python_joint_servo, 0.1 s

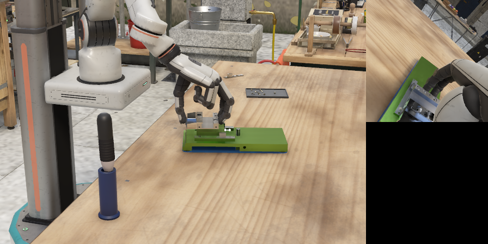R joints 51 23 103 -114 -56 95, 529 -352 843, 4 1 -100, 96 27 4, 84, tips 21 13 177, 34 119 178, 8 119 178, -14 61 79, -31 59 72. Torso joints 412. Base. Camera 951 -1918 1415, -27 90 -34, 96 29 0
arm.servo_j([0.886, 0.408, 1.800, -1.983, -0.983, 1.657])
arm.gripper.move(0.084)
arm.move_thumb(0.021, 0.013, 0.177)
arm.move_index(0.034, 0.119, 0.178)
arm.move_middle(0.008, 0.119, 0.178)
arm.move_ring(-0.014, 0.061, 0.079)
arm.move_little(-0.031, 0.059, 0.072)
torso.move(0.412)
base.move(0.000, 0.000, 0.000)

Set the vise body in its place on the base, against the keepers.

arm.servo_j([0.884, 0.416, 1.807, -1.976, -0.975, 1.642])
arm.gripper.move(0.070)
arm.move_thumb(0.022, 0.039, 0.174)
arm.move_index(0.033, 0.104, 0.177)
arm.move_middle(0.008, 0.107, 0.177)
arm.move_little(-0.030, 0.059, 0.073)
